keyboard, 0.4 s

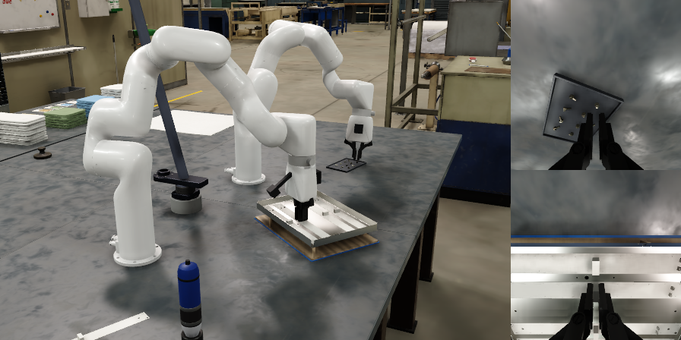R 124 606 1409, 1 100 0, -47 0 88, 7. L 397 627 2038, -10 97 -21, 96 3 -29, 8. Camera 1432, 0 32 95, 100 1 0

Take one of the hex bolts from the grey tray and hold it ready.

R> x7 L> d1 f5 w2 q1 j1
